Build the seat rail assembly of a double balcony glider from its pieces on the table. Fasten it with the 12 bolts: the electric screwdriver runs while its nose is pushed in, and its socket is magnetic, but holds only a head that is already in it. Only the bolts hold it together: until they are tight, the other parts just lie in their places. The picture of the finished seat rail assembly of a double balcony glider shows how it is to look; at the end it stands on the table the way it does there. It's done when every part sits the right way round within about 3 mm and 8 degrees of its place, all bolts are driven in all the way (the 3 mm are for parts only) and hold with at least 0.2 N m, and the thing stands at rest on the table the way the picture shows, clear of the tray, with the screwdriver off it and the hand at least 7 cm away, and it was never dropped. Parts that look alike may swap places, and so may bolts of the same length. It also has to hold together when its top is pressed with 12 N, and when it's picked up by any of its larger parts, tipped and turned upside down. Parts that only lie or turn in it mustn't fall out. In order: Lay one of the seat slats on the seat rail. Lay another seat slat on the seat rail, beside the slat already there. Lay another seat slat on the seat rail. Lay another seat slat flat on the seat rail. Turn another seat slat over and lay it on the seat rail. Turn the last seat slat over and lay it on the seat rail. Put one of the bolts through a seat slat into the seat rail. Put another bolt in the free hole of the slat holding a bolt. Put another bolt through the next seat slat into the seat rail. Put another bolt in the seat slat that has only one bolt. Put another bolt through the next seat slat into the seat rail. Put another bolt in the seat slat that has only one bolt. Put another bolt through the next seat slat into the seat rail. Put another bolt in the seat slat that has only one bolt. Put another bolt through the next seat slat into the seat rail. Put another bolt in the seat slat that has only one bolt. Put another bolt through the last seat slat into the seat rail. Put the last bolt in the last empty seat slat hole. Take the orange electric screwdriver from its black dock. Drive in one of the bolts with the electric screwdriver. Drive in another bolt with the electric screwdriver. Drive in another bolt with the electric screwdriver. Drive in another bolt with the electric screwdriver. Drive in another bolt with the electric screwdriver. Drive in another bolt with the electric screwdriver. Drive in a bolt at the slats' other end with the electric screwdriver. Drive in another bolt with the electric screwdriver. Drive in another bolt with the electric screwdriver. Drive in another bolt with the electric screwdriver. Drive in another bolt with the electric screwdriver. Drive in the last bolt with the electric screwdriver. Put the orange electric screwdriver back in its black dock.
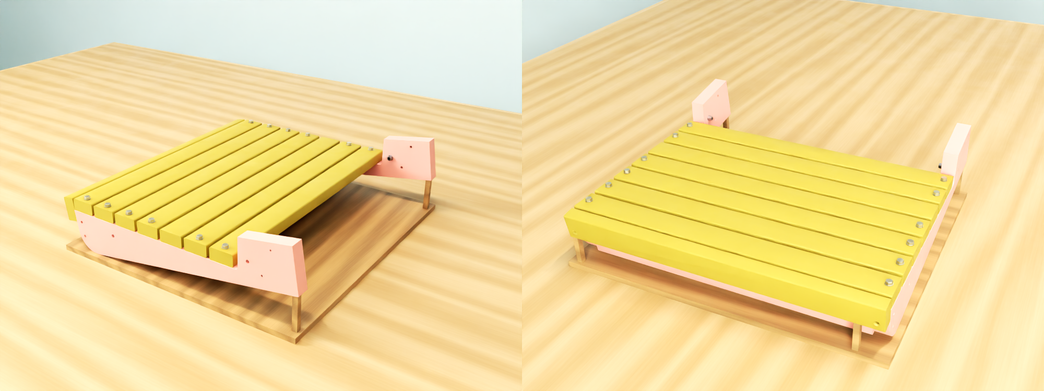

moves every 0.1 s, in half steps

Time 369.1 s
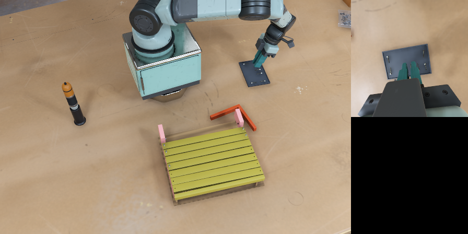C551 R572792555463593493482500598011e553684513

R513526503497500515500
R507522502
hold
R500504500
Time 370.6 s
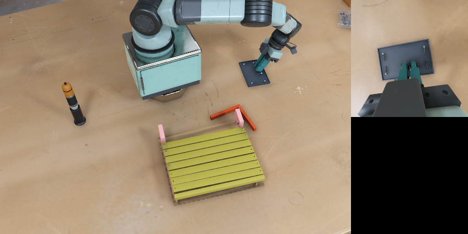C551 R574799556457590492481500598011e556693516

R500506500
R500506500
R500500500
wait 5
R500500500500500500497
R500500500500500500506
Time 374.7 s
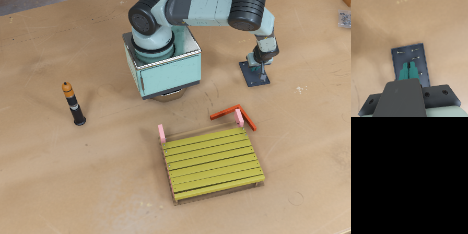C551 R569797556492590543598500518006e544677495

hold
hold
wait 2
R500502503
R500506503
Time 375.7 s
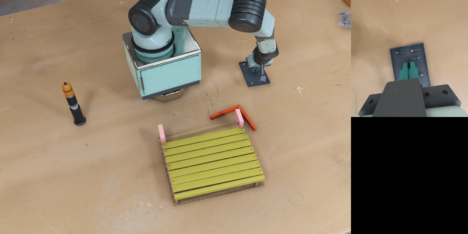C551 R569799556492590543598500518006e544679496

R500500500
hold
hold
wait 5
Re498506491
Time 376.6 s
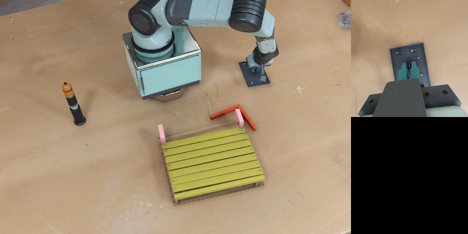C551 R569799556492590543598500518012e544679496

hold
hold
hold
R500498500
R501486502
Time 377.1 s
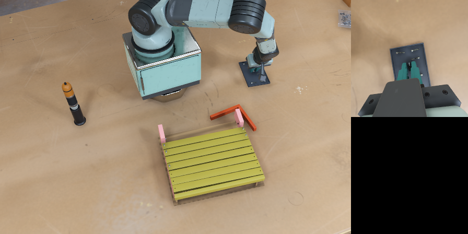C551 R569799556492590543598500518012e544679494

R500470503
R498454504497500500500
R498446507492500499500
R496460514483500498500
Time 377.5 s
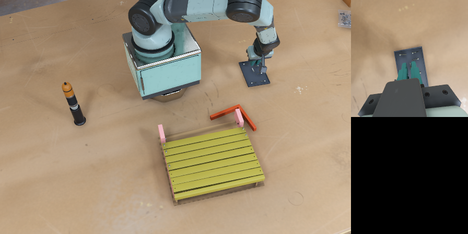C551 R569789557493592539598500518012e542670497

R494480521476500496500
R497500521479500497500
R499512514487500497500
R499512506
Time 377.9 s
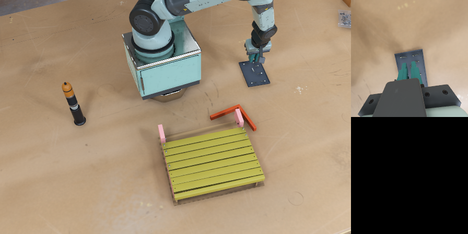C551 R568789561495596527598500518012e544662514

hold
hold
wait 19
R500500500503500500500
R500502497510500502500
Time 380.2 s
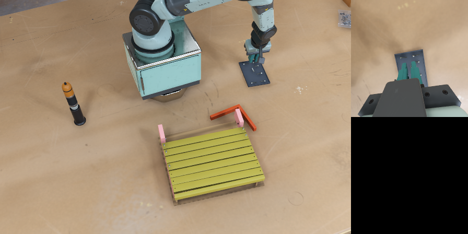C551 R568789561495596529598500518012e544662514

R501506494518500503500
R501508492527500504500
R502508490531498506500
R502506490534498506500
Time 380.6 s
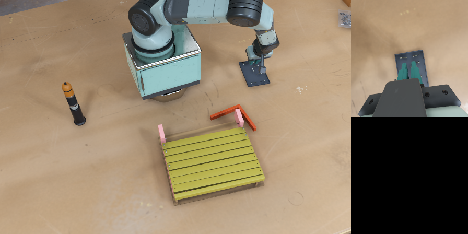C551 R569791559491588547598500519012e542673495

R502506490534500506500
R502506490534500506500
R502506490531500506500
R502504490531500506500
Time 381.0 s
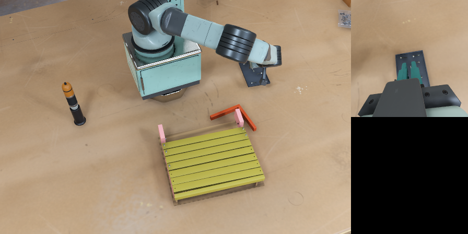C551 R569792557487574566598500519012e535692476

R502506490527500504500
R502510493521500503500
R502514496513500503500
R499516498
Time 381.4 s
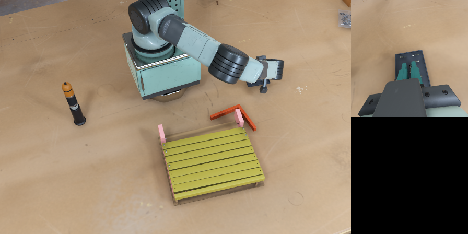C551 R570794556486565575598500519012e530705469

R499514498501500502500
hold
hold
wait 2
Re495510497
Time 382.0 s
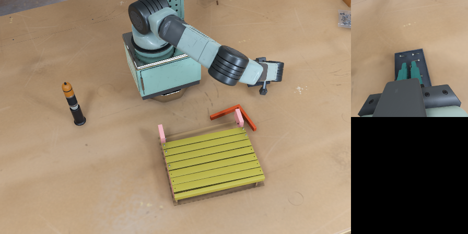C551 R569796556485564575598501519012e530707469

hold
hold
R500502500
R500506500
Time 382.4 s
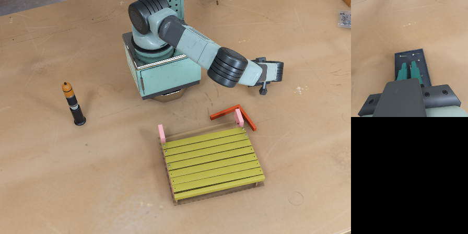C551 R569796556485564575598501519012e529709469

R500508500
R502508499
R502508499
R500506500
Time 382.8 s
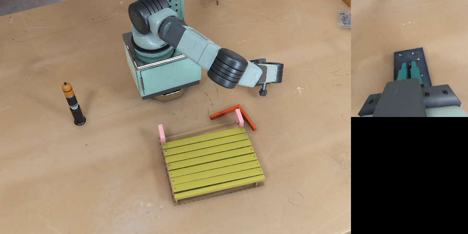C551 R569798555485564575598501519012e529710469

R498506501
hold
R500500500
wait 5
R500500500500500500497
hold
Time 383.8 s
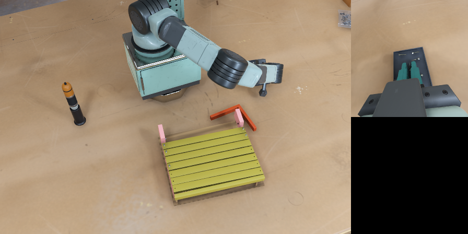C551 R569798556485564575598501519012e529710469

hold
R500500500500500500497
hold
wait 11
R500498500
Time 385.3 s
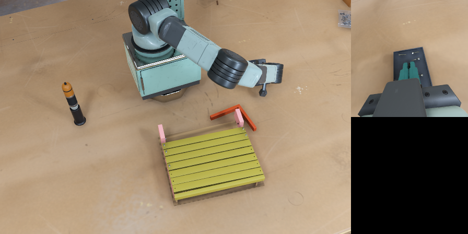C551 R569798556485564575598501519006e529710469

R500484500
R502468496
R507454484494506502500
R513448469487512506500
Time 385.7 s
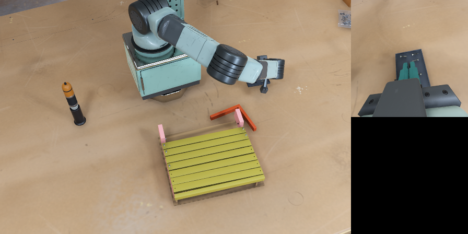C551 R570791553487566574599502516006e528705468

R521448444475518510500
R526456422467526514500
R528466402463532518500
R524478394462536521500
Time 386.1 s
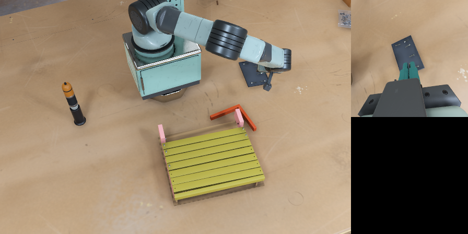C551 R576782536492581558599514494006e527683471

R519486391460538520500
R512490392458538522500
R508490393461536522500
R505488392462536523500
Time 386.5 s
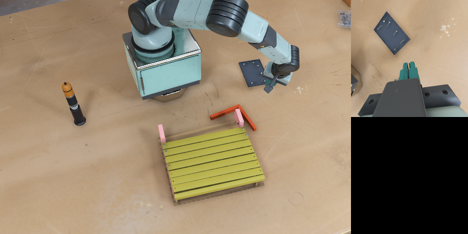C551 R578780513491593535590523462006e527668479

R498488388462538523500
R491490388462538523500
R483494392463536525500
R479498390465538526500
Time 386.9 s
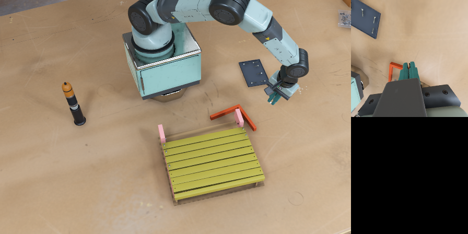C551 R576778489481597513570523432006e530662486

R476500395466536525500
R469502396466536525500
R465500394466534525500
R462500391468534527500
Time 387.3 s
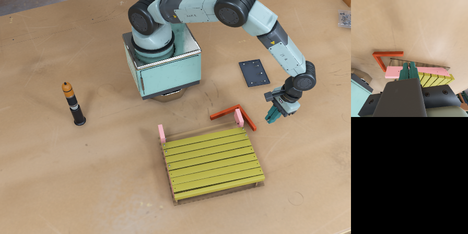C551 R570777466464593496546514412006e534666489

R459502399471532524500
R455506418475528523500
R461506434480522519500
R468508449483516514500
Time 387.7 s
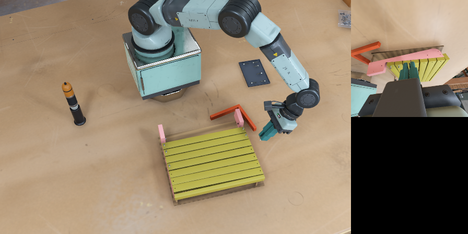C551 R562778449449586490526504404006e537674487

R478506467488510510500
R485506479492508506500
hold
R497502497
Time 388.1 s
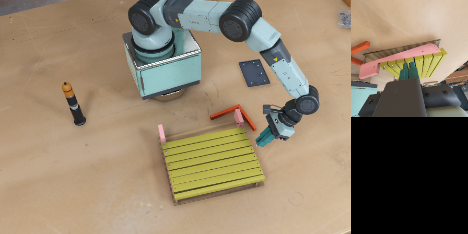C551 R559779445446583488521500402006e538678486

hold
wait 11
R499502498
R486506496
R476508493
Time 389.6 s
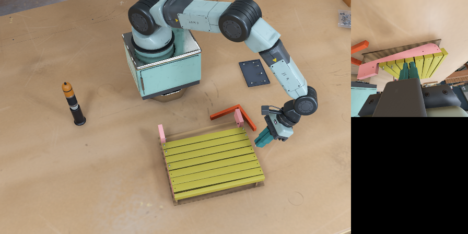C551 R557780445446583488522500402006e538678486

R479510494
R487510497
R493508498
hold
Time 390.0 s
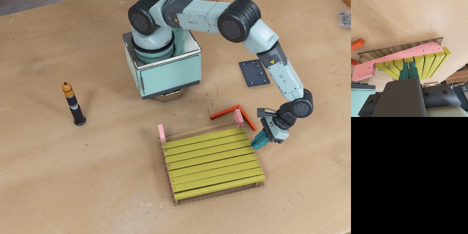C551 R555782444446583488522500402006e537677485

R500500500
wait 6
R498502501
R498504501
R500504500
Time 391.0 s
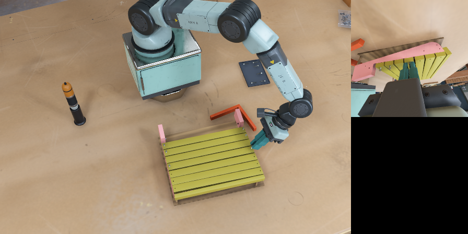C551 R554782444446583488522500402006e537677485

R500504500
R500504500
R500506500
R500510500
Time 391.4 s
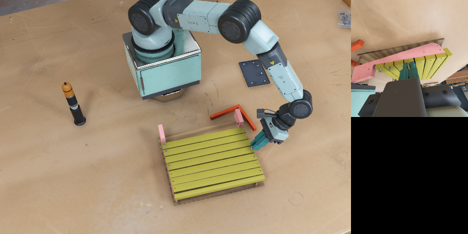C551 R554783444446583488522500402006e537678485

R500512500
R500510500
hold
R500502500
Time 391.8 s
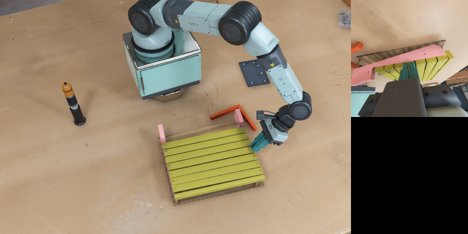C551 R554785444446583488522500402006e538680484

hold
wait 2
R500500500500500500505
hold
hold
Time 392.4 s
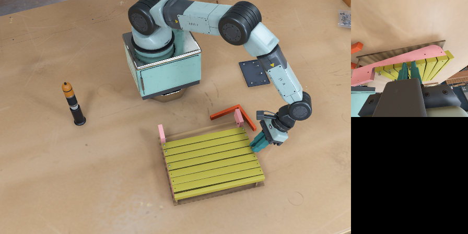C551 R554785444446583488522500402011e538680484

hold
hold
hold
hold
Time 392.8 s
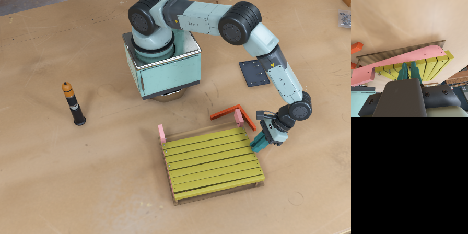C551 R554785444446583488522500402011e538680484

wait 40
R501498502
R506486501
R511474504
R515472509503494500500
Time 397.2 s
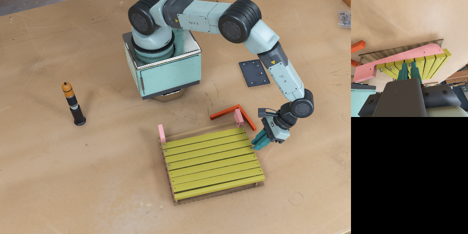C551 R556782445446583488522500402011e538678485

R518480519507486499500
R528488537516472500500
R539492556523460499500
R544494572527448498500
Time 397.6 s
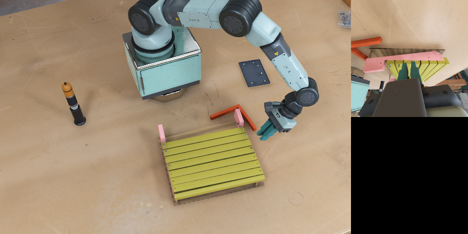C551 R562779454449585486544512411011e538674488

R546496581530440499500
R545500590531438500500
R544504598531436500500
R539504600530436501500
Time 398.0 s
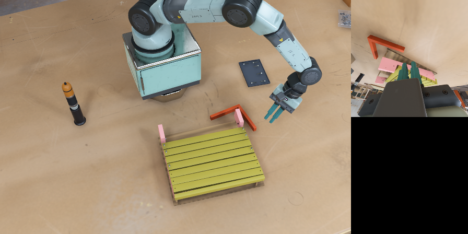C551 R572779474456588484578529445011e540670494

R532502595530436501500
R529500601531432503500
R522502599531434503500
R517502600531434503500
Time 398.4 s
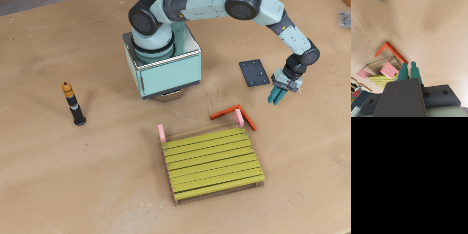C551 R577780495462591484593537496011e542668499

R513502598529432504500
R510502600529430504500
R506504601529428504500
R500506601529428504500
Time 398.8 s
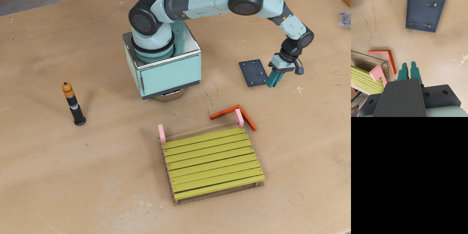C551 R579780517468593485578535551011e543668503

R493508599529428504500
R489510597529428504500
R486512600528428506500
R481514596528426506500
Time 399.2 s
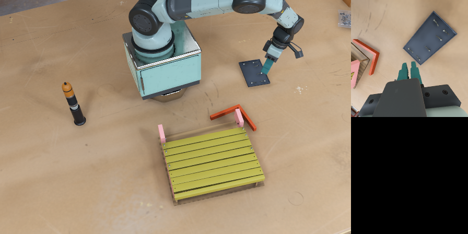C551 R576782538471595488538522590011e546670507

R477514589527428504500
R476516584525434502500
R475518577522442505500
R478520562518452503500
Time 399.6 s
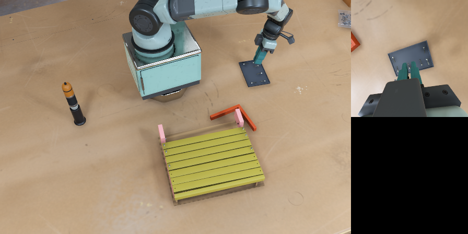C551 R571786555473596492492506599011e549675511

R483524545513464503500
R489522527508476501500
R493516516506488501500
R498508507503496500500
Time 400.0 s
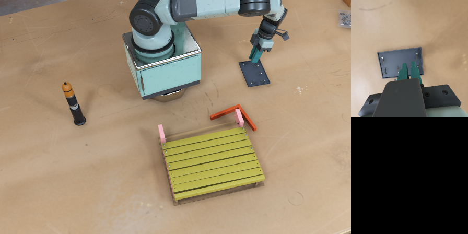C551 R568790560473596493476500597011e551679513

hold
R500500500500500500500
hold
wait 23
R503502500500500503500
